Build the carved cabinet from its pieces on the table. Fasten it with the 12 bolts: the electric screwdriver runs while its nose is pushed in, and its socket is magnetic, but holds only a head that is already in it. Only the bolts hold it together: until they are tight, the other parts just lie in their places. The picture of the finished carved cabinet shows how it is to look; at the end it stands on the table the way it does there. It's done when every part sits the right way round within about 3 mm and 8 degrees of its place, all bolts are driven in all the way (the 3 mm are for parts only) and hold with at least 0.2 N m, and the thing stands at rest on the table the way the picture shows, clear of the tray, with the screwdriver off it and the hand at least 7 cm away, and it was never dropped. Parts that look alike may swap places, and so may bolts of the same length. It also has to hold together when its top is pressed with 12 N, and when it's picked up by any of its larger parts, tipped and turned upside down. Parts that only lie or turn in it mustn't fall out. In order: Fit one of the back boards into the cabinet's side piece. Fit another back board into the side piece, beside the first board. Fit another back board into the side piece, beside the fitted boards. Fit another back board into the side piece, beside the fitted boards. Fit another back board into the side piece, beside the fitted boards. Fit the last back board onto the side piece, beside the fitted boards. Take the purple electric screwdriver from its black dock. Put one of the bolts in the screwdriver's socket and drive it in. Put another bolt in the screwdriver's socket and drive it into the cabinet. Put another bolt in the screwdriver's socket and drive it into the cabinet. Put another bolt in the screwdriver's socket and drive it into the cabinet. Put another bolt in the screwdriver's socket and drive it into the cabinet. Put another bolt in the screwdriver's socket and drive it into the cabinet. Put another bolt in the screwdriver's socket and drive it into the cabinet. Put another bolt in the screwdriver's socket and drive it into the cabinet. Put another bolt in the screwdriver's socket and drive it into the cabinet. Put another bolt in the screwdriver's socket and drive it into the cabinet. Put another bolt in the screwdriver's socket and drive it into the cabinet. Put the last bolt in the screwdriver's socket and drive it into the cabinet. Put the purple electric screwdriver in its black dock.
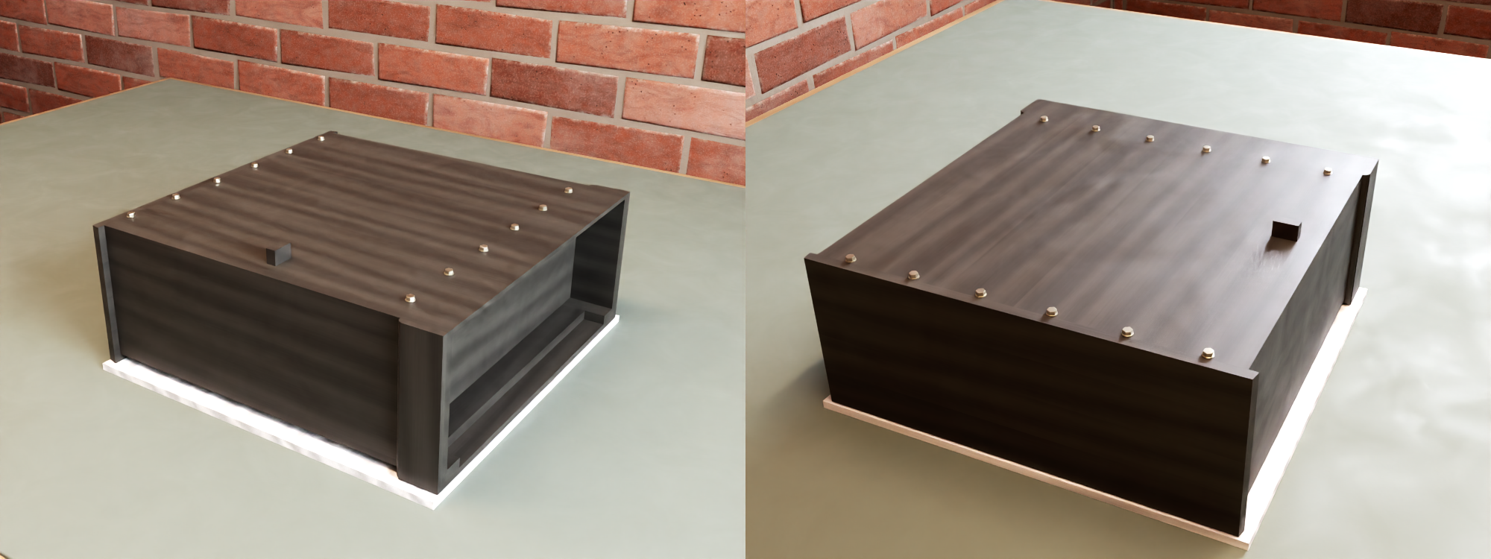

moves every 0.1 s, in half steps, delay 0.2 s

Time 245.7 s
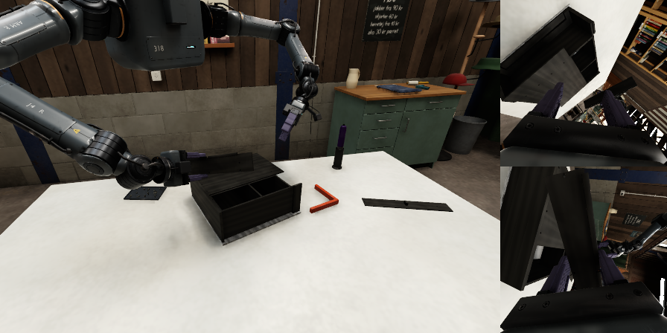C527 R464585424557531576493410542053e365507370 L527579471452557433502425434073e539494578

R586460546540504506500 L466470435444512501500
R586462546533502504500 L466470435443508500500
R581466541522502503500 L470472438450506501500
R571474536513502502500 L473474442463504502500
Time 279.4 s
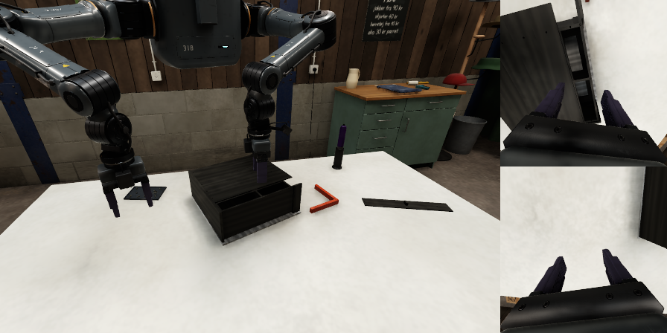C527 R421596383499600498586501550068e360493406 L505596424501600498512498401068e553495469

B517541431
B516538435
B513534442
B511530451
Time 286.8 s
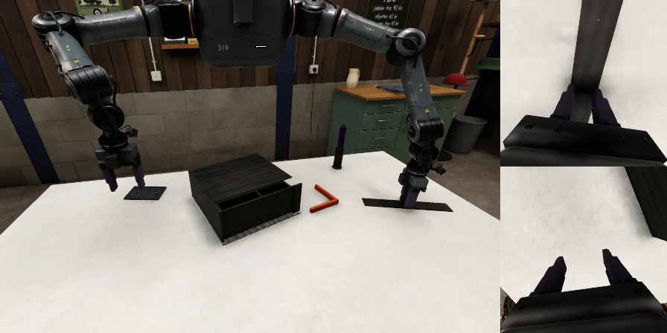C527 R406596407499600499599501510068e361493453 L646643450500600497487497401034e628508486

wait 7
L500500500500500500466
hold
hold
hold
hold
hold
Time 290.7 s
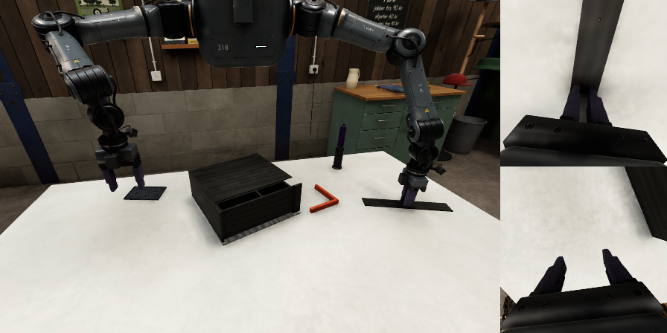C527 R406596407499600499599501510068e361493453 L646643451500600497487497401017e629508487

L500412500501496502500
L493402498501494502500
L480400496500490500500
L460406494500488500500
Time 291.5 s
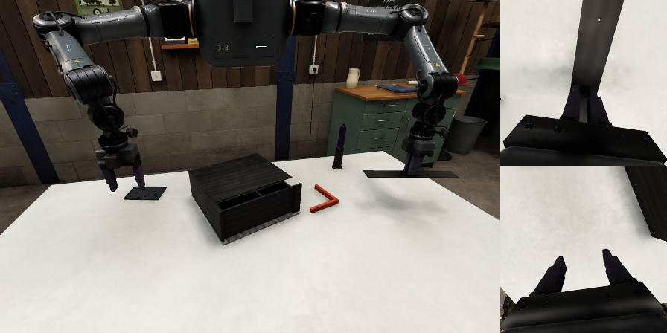C527 R407596407499600499599501510068e361493453 L638606449501600496497496400017e637489508

L398492483500486500500
L396498483498486501500
L396500483497486499500
L398500483497488499500
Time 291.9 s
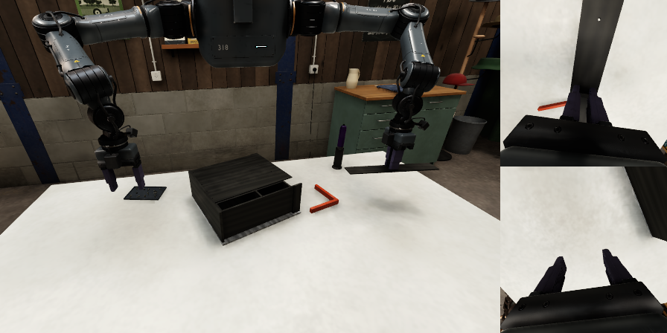C527 R406596407499600499599501510068e361493453 L617600445502600495508495400017e636489505

L396500483498488501500e482512430
L396500483499486503500
L396500483498486501500
L396500483500486500500
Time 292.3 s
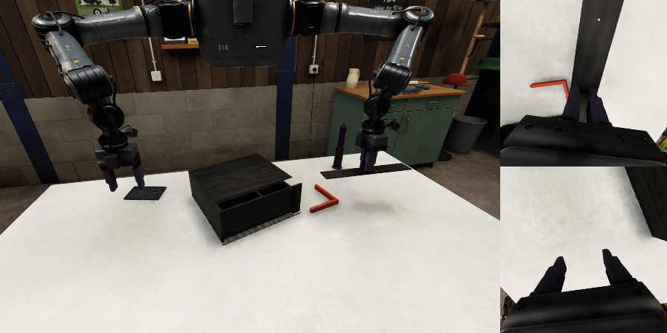C527 R406596407499600499599502510068e361493453 L597600442503600494516493402017e634492492

L396500483500486500500
L398500483498486501500e443514407
L398500483498488501500
L400498482497488499500
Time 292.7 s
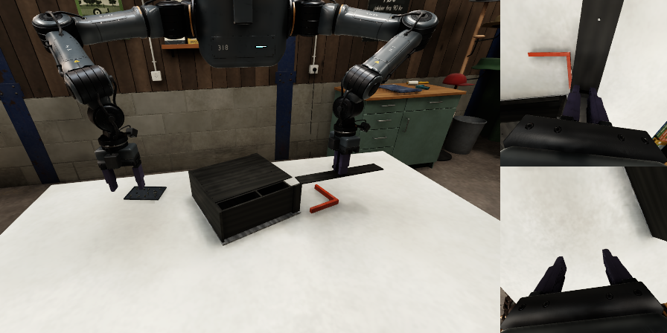C527 R406596407499600499599502510068e361493453 L570600437504600493529492404017e625497473

L398500483497486499500e420518421
L396500483498486501500
L395500481498486501500e408510431
L398500483498486501500e401498433
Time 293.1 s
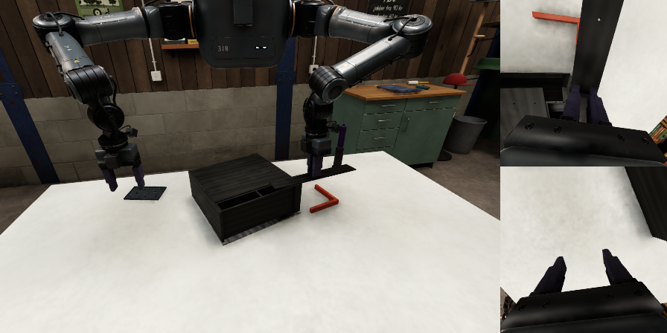C527 R406596407499600499599502510068e361493453 L548600434505600492538490408017e610501454

L398502483498488501500e394488440
L398506485498492501500
L407510486498494501500
L427516490
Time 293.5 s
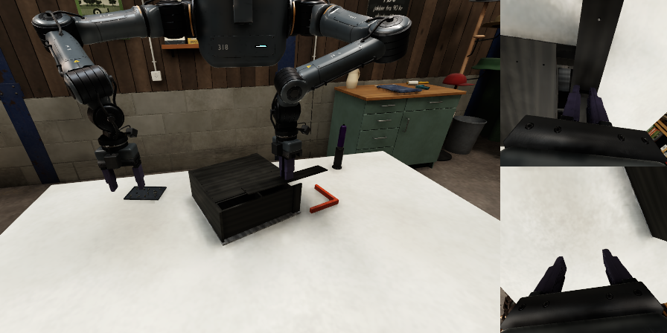C527 R406596407499600499599501510068e361493453 L525601429506599491547489413017e587501439

L451518493500498500500e446512488
L473520496
L489518497
L497516499
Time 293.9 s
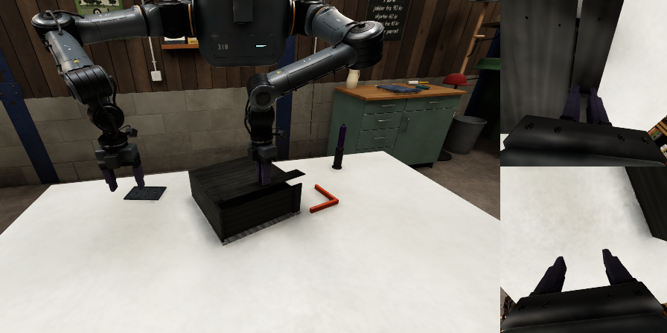C527 R406596407499600499599502510068e361493453 L509603427506599491550489414017e571504434

L500514500
L500510500
L500508500
L499506498
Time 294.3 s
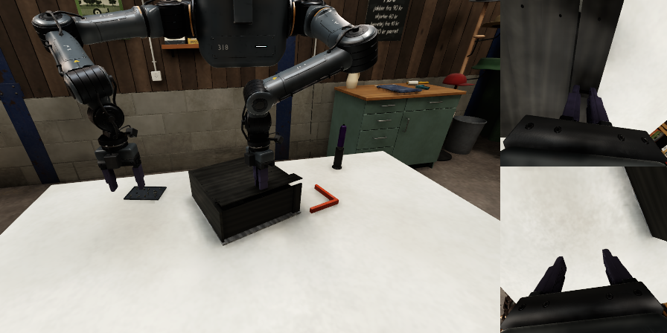C527 R406596407499600499599501510068e361493453 L506608426506599491550489414017e569507434

L499504498
L500502500
hold
hold
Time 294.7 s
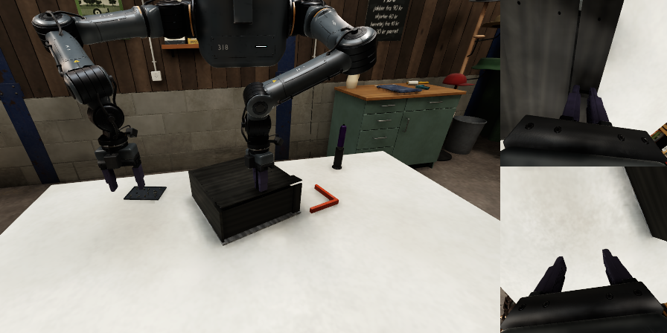C527 R406596407499600499599501510068e361493453 L506609426506599491550489414017e568508434

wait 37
L500502500
L503506501
L503508501
L500508500
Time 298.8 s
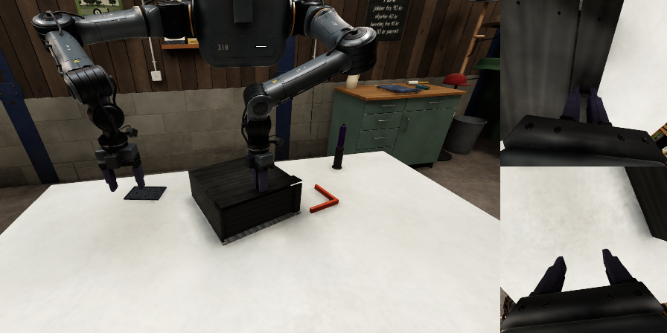C527 R406596407499600499599501510068e361493453 L506609426506599491550489414017e568508434

L500506500
L498504501
hold
L496502501
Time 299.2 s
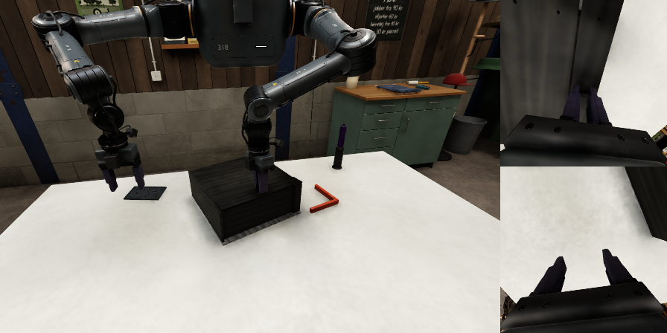C527 R406596407499600499599501510068e361493453 L507611426506599490550489414017e568509435

L496500501
L496500501
L496500501
L496500501
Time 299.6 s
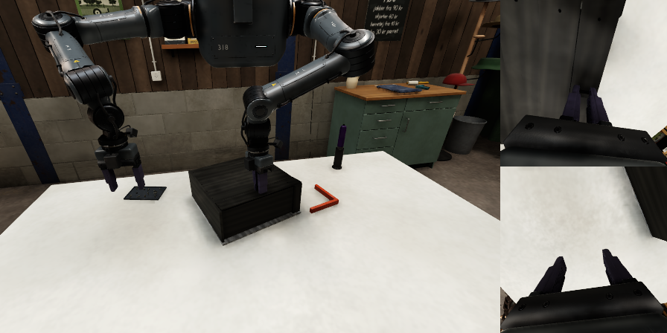C527 R406596407499600499599501510068e361493453 L506611427506599491550489414017e568509435

L496500501503500501500
L496502499505500503500
L497502499508500506500
L497504499510500505500
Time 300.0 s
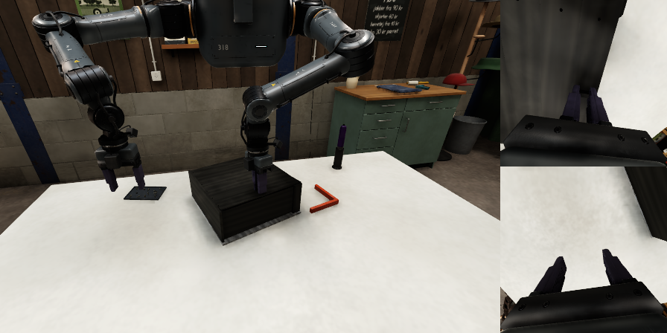C527 R407596407499600499599501510068e361493453 L506611427506599492550490414017e567509435

L499504498508500504500
L500502500503500503500
L500502500
hold
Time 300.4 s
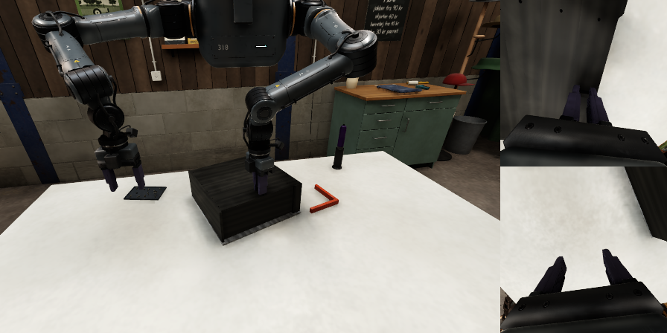C527 R406596407499600499599501510068e361493453 L506612427503600498550497414017e569510435

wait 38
L500502500500500500514
L500502500500500500513
L500500500
hold
hold
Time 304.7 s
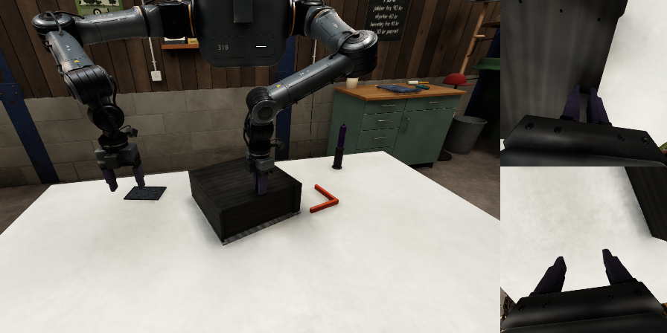C527 R406596407499600499599501510068e361493453 L506612427502600498551497414017e570510435

hold
hold
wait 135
L500490500500500500526
L500472500
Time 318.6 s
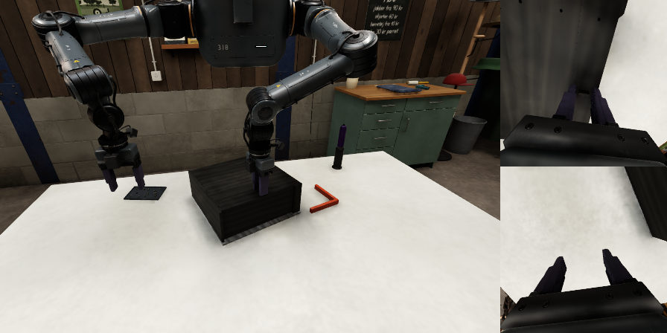C527 R406596407499600499599501510068e361493453 L506612427502600498551497414030e570510435

L499454498
L500440500501500502500e512462492
L500438500
L502448499e503450489
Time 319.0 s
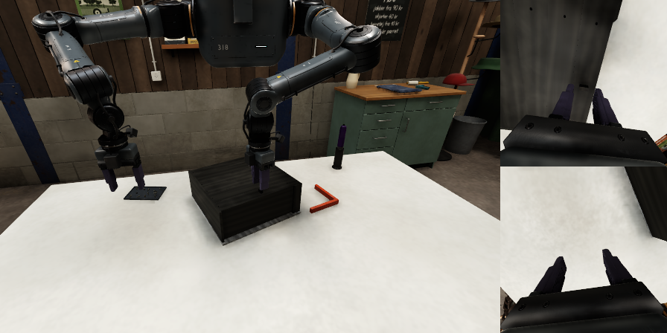C527 R406596407499600499599501510068e361493453 L506604427502600498551497414044e571507435

L500466500
Le497478497
hold
L499500498
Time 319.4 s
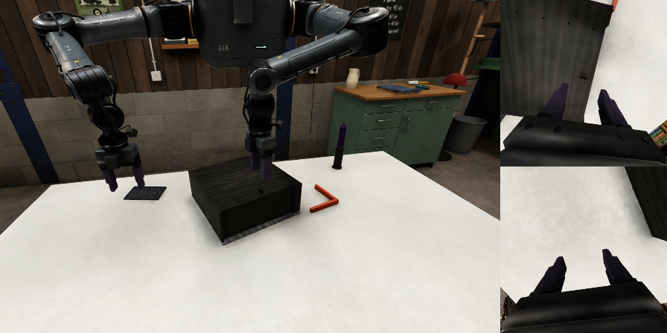C527 R406596407499600499599501510068e361494453 L506595426501600498551497414056e572497433

hold
B499500501
B496501508
L501500502 B491503519
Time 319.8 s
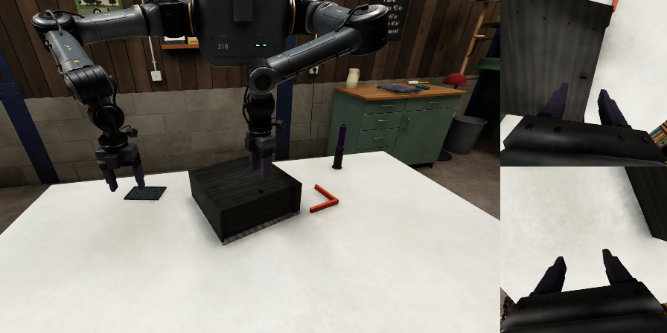C527 R406596407499600499599501510068e361493452 L506594426501600498551498414056e572496433

B484505532
B478506545
B473507555
B470508562
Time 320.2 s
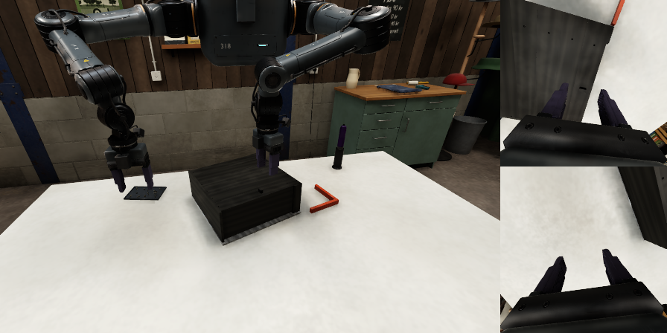C527 R413596406499600498599501516068e366493449 L511594431501600498555498417056e577496441

B467509568
B464509572
B464509573
B465509572
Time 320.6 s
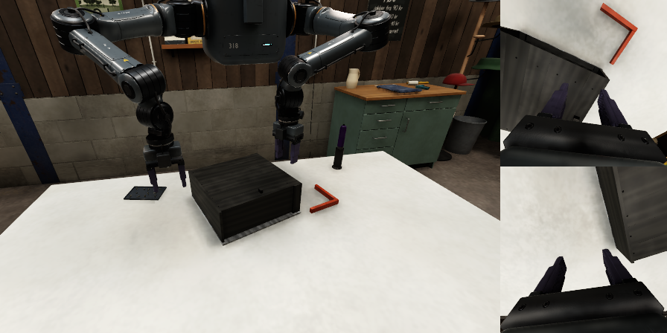C527 R438596408499600498594501534068e383493441 L529594451502600498570498429056e592496473

B466508569
B469508564
B473507555
B478506545
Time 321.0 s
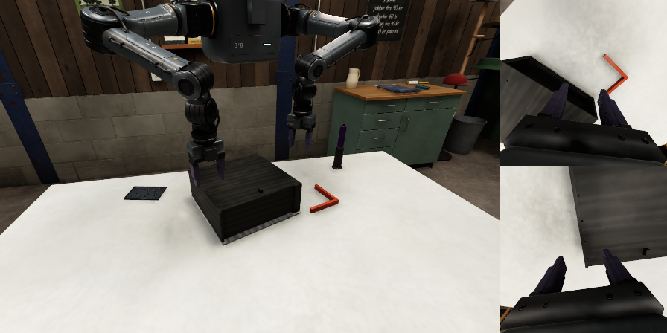C527 R468596417500600498583501556068e404493435 L546594481502600499586498448056e601496513

B484505534
B490503521
B496501509
hold
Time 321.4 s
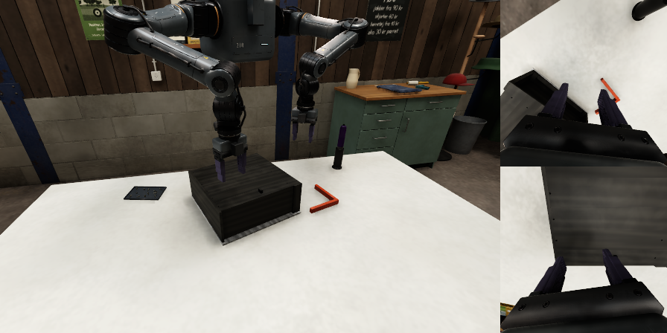C527 R482596424500600498575501566068e419493434 L552594497502600499591498459056e602496540

hold
hold
hold
hold
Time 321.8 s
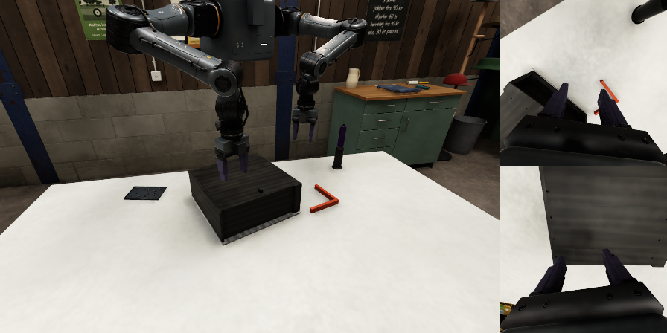C527 R484596424500600498574502567068e420493434 L552594498502600499592498460056e602496542

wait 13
L500498500
L503482501
L508464504500502500500e509462503
L531456517500510500500e523440518
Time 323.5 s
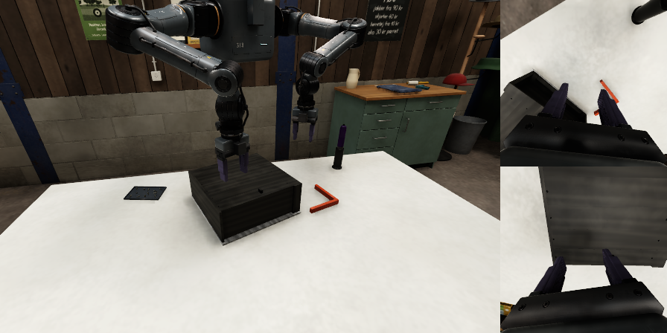C527 R484596424500600498574501567068e420493434 L552594499502600499592498460056e602496543

L557458534500520500500
L576466545500532500500
L586472552500542500500
L590474551500544500500e545460586
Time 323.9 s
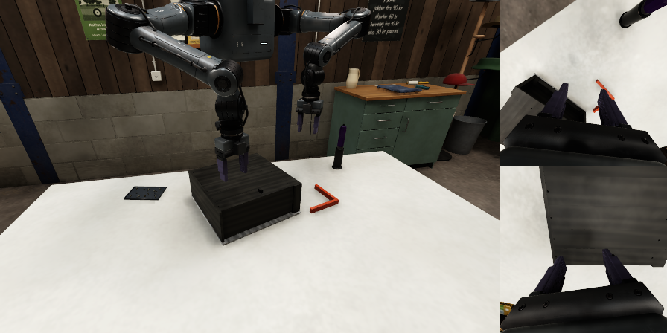C527 R484596424500600498574501567068e421492434 L559585502502600499588497453056e607486548

Re498504501 L591474553500546500500
L589472553500546500500
L590472551500544500500e526482594
L586482552502544499500
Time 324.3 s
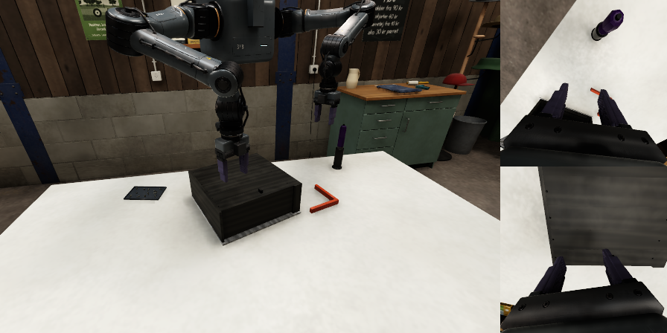C527 R483596424500600498574501567068e420493434 L578579514502600498568497426056e617477567

L586488550502544499500
L569526539500536500500
L546568525500524500500
L521596514500512500500
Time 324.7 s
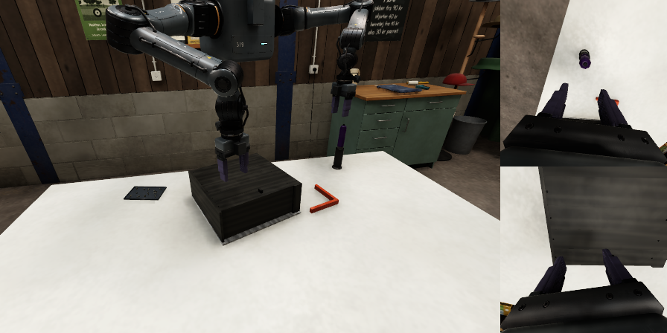C527 R484596424500600498574501567068e420493434 L595575524501600497543497410056e622474588

L506602504
L498588501
L497568499e496532476
Re500500500 L499546498
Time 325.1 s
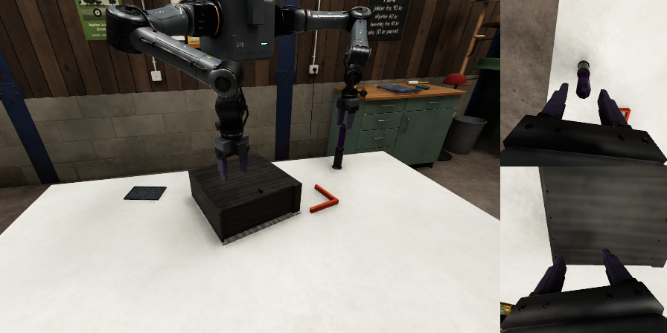C527 R484596424500600498574501567068e420493434 L604593530500600498528498404056e623484589

L500528500
L500520500
L501518502
L500510500e499514503
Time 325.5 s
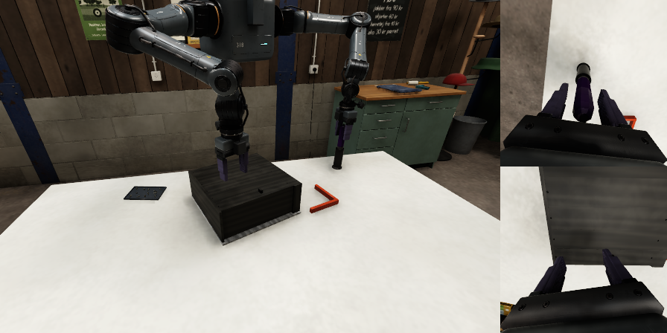C527 R484596424500600498574501567068e420493434 L604604529500600497528497404056e622488585

L500508500
L500506500
L500506500e499510503
hold
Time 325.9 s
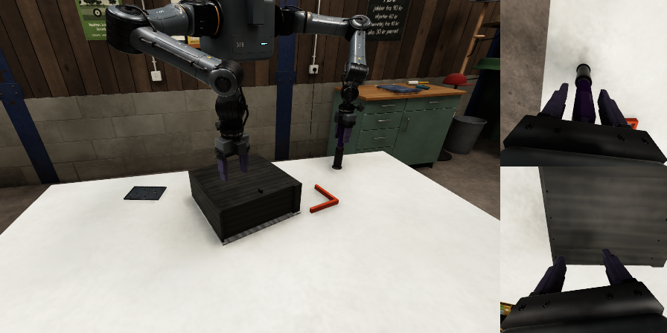C527 R484596424500600498574501567068e420493434 L604608529500600497528497404056e622491585

hold
hold
hold
hold
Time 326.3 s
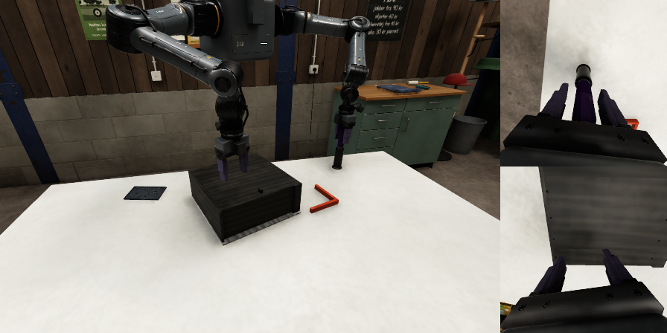C527 R484596424500600498574501567068e421492434 L604608529500600497528497404056e621492585

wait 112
R504502501500496500466 L500490500500500500512
R513504502500486500500 L500472500
R520506504500472500500 L502448499
R522506503499460498500 L502428499
R522506503499452498500 L506414504
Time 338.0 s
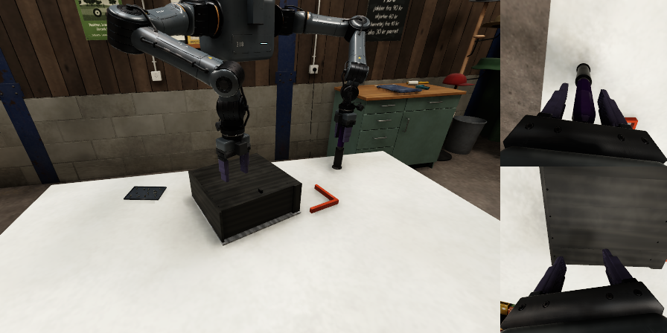C527 R485597424500600498571501571067e422493434 L604605529500600497528497404056e622491586

R522506503498446501500 L513408515
R524506503498442501500 L531418530e502452552
R524506503499442498500 L553444548
R524508503499442498500 L562472556
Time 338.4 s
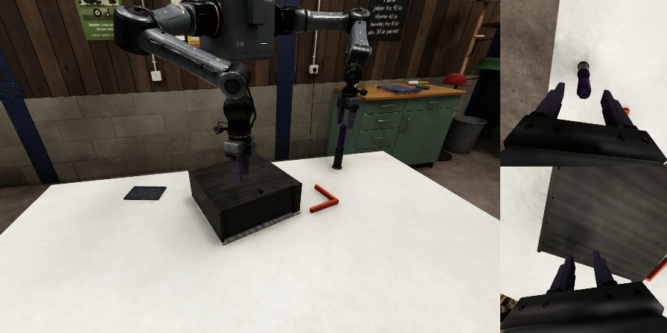C527 R490598425501600498541502591034e427494433 L605587531500600497528497404068e623482594

R523510505498442501500 L560498554
R524506503498442501500 L550506545
R523506501498442501500 L538506532
R517506501498454501500 L523504518
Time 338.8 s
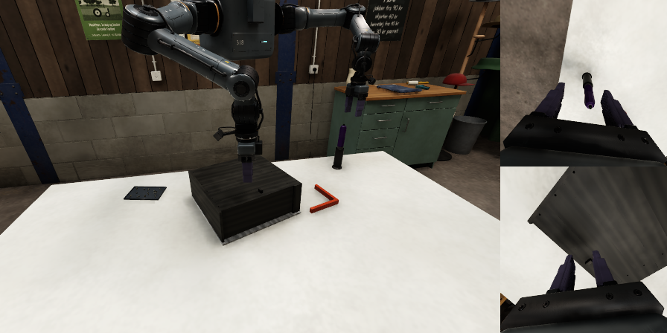C527 R496600425503600498497502600034e432493432 L618579542500600497528497404068e622477608

R509502501500476500500 L509502508
R502500499
hold
hold
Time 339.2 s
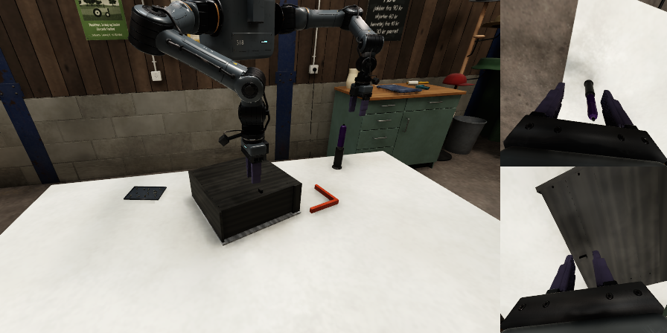C527 R500601425503600498464503593034e436493431 L623580547500600497528497404068e621478613

hold
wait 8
R502502499499498498500
R509508501499494498500
R513516502500490500500
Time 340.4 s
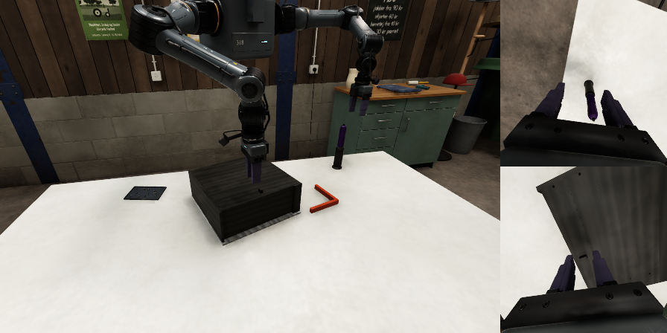C527 R500601425503600498464503593034e436493431 L623580547500600497528497404068e621478613

R518524505501484502500
R520528504500480500500
R516528503498484501500
R511526501498490501500
